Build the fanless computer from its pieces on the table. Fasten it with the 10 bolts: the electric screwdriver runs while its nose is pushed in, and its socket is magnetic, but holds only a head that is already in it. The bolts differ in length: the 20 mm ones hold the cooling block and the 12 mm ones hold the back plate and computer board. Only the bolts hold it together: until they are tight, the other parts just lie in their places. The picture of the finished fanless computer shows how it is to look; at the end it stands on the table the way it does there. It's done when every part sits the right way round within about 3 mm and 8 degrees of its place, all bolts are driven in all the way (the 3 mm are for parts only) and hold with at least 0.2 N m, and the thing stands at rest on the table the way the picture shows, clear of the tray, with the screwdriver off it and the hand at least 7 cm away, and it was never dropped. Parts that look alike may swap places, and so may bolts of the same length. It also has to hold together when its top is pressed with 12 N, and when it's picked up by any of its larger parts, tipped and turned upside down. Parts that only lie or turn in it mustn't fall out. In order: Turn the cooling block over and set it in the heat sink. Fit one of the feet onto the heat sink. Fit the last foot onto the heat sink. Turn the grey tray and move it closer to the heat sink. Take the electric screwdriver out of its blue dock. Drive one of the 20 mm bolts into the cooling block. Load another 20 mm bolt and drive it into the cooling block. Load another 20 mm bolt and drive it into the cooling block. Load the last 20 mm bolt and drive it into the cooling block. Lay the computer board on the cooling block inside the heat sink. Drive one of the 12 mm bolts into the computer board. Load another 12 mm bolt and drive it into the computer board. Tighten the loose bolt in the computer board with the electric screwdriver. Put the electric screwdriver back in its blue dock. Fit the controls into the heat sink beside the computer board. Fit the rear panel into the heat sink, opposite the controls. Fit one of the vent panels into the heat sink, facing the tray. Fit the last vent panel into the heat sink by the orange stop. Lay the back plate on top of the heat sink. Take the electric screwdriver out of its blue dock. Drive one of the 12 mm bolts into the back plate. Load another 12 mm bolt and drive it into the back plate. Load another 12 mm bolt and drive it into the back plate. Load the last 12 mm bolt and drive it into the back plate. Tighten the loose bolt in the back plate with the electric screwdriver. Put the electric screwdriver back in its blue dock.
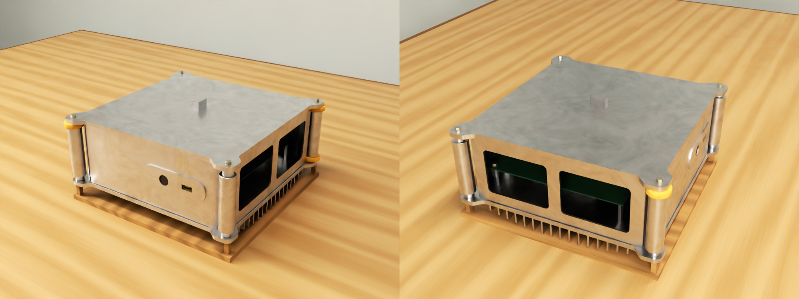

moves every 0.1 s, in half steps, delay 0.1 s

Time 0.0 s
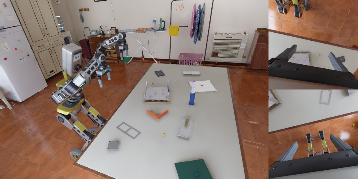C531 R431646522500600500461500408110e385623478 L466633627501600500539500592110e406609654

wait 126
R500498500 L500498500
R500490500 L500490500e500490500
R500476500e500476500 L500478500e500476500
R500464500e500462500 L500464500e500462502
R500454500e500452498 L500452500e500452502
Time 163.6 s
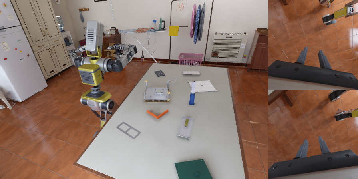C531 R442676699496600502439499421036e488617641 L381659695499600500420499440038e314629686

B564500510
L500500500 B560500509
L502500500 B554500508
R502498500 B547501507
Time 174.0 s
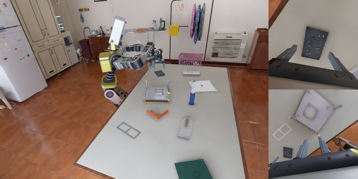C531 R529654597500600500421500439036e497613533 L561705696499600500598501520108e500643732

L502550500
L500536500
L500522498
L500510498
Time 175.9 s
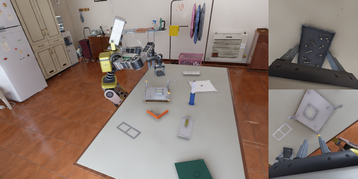C531 R529654597500600500421500439036e497613533 L561717696499600500598501519096e500649729

L502456498
L502468498
L500482500
hold
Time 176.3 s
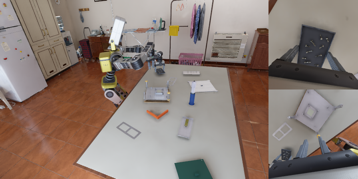C531 R529654597500600500421500439036e497613533 L562710696499600500598501519096e500645730

hold
hold
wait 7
L500488498500502500500
L499468494500510500500
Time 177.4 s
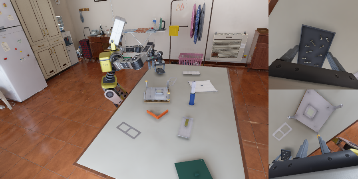C531 R529654597500600500421500439036e497613533 L562710696499600500598501519096e500645731

L499450486500520500500
L494462478500536500500
L491484473500548500500
L491496473500552500500
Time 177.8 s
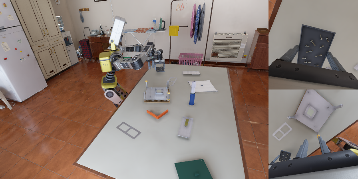C531 R529654597500600500421500439036e497613533 L561703692499600500600501498096e501642730

L491496473500552500500
L491496473500552500500
L491498471500552500500
L491496471500550498500
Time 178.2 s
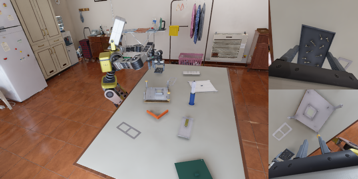C531 R529654597500600500421500439036e497613533 L559704686499600500591501459096e502642728

L489496471500550498500
L489496473500552500500
L489496473500552500500
L491494473500552500500
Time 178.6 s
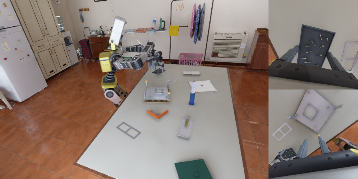C531 R529654597500600500421500439036e497613533 L557704680499600500569501428096e502642726

L491494473500552500500
L489496473500552500500
L489496471500552500500
L489496471500552500500
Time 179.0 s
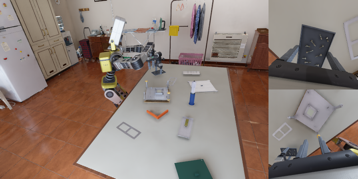C531 R529654597500600500421500439036e497613533 L555705674499600500535500407096e503642724

L491494471500552500500
L491494473500552500500
L489494471500552500500
L489496473500550500500
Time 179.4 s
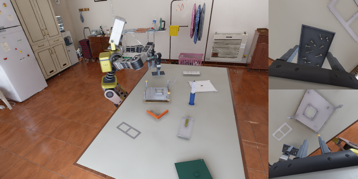C531 R529654597500600500421500439036e497613533 L554705668499600500496500400096e505642720

L492496475500546500500
L494494480500534500500
L495494488500522500500
L497494494500512500500
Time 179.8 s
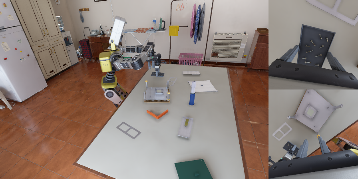C531 R529654597500600500421500439036e497613533 L552705663499600500467500406096e505642717

hold
hold
hold
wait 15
L498498500
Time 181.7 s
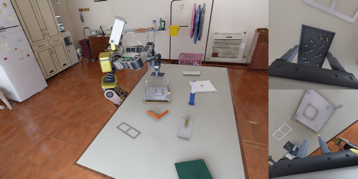C531 R529654597500600500421500439036e497613533 L552705663499600501463500407096e506642717

L496514500
L496530502
L496538502
L494538501
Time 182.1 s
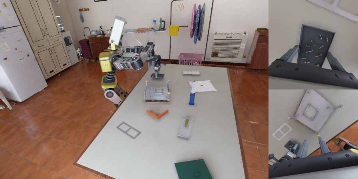C531 R529654597500600500421500439036e497613533 L551711663499600501464500407096e505644717

L496530498
L498520500
L500510500
L498504500
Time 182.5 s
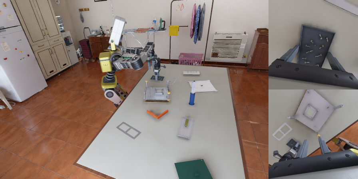C531 R529654597500600500421500439036e497613533 L551718663499600501463500407096e505648716

L498500500
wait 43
L498498500
L500502500500500502514
hold
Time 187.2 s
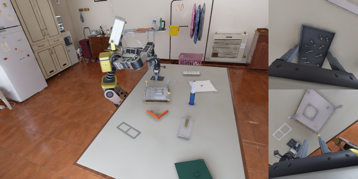C531 R529654597500600500421500439036e497613533 L551718663500600501463501407096e504648716

hold
L500498500
L500496500
L500492500
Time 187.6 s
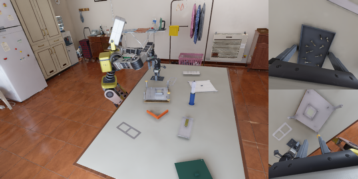C531 R529654597500600500421500439036e497613533 L551718663499600501463500407110e505649716

L498486500
L500476500
L502468500
L500458502
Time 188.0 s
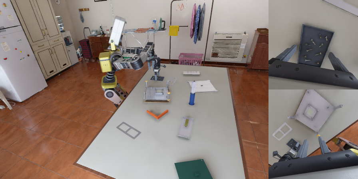C531 R529654597500600500421500439036e497613533 L551715663499600501463500407110e505647716

L500452500
L500456500
L500468500
L500482502
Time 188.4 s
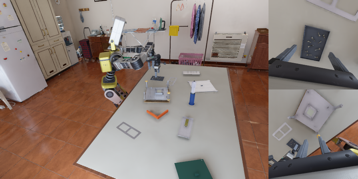C531 R529654597500600500421500439036e497613533 L551706663499600501463500407110e505642718

hold
hold
hold
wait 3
R502500502 L500500502 B499500505
